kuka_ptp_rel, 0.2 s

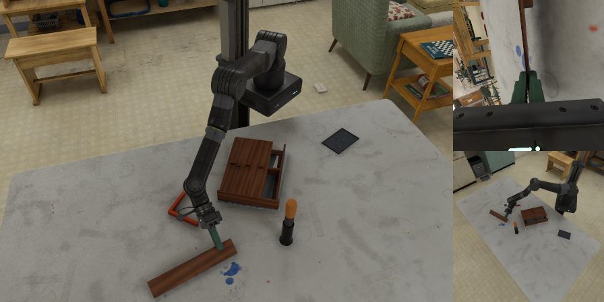R joints 71 85 34 68 44 -7, 434 -719 48, 77 -27 -57, -54 19 -82, 4. Torso joints 543. Base. Camera 926 -1146 1172, -50 49 -71, 72 69 -3

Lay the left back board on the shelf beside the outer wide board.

PTP_REL {A1 0.00, A2 -2.26, A3 1.45, A4 -2.46, A5 0.55, A6 2.01}
GRIP(0.8)
